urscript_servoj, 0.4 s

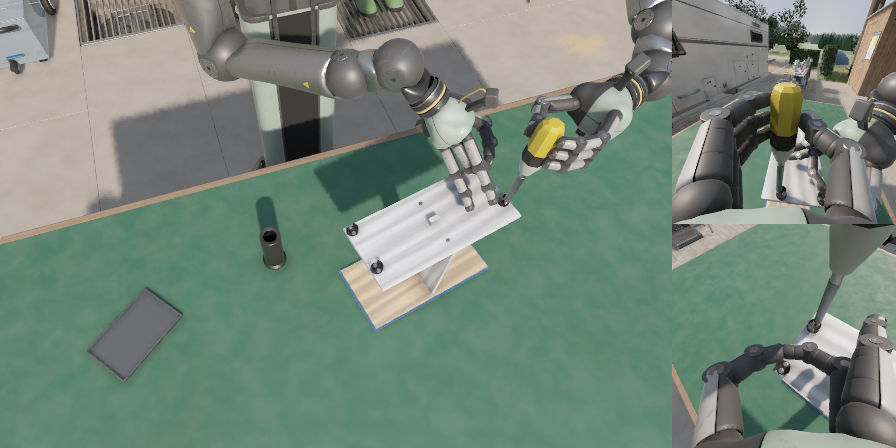R joints 6 -5 -38 107 -20 -62 99, 498 185 996, 51 61 -61, 77 -64 1, 0, tips 0 -8 128, 23 91 139, 0 4 129, -23 89 140. L joints 34 65 -52 95 -14 50 145, 563 195 1121, 26 -96 1, -96 -26 -1, 26, tips 0 24 144, 23 -20 146, 0 -20 146, -23 -20 147. Torso joints 842. Base. Camera 863 -233 1634, -46 18 -87, 33 94 2
servoj([0.1023, -0.0875, -0.6618, 1.8731, -0.3404, -1.0741, 1.7359]) # right
rq_move(255) # right
set_thumb([0.000, -0.008, 0.128]) # right
set_index([0.023, 0.091, 0.139]) # right
set_middle([0.000, 0.004, 0.129]) # right
set_ring([-0.023, 0.089, 0.140]) # right
servoj([0.5889, 1.1358, -0.9077, 1.6525, -0.2369, 0.8769, 2.5262]) # left
rq_move(202) # left
set_thumb([0.000, 0.024, 0.144]) # left
set_index([0.023, -0.020, 0.146]) # left
set_middle([0.000, -0.020, 0.146]) # left
set_ring([-0.023, -0.020, 0.147]) # left
set_torso([0.842])
set_base([0.000, 0.000, 0.0000])

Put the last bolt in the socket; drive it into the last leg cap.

servoj([0.1015, -0.0870, -0.6621, 1.8749, -0.3406, -1.0746, 1.7360]) # right
set_thumb([0.000, -0.007, 0.127]) # right
set_index([0.023, 0.094, 0.136]) # right
set_middle([0.000, 0.002, 0.128]) # right
set_ring([-0.023, 0.094, 0.136]) # right
servoj([0.5866, 1.1435, -0.8998, 1.6656, -0.2364, 0.8712, 2.5350]) # left
rq_move(232) # left
set_thumb([0.000, 0.000, 0.135]) # left
set_index([0.023, -0.007, 0.142]) # left
set_middle([0.000, -0.007, 0.142]) # left
set_ring([-0.023, -0.005, 0.142]) # left
set_base([0.000, 0.000, 0.0004])
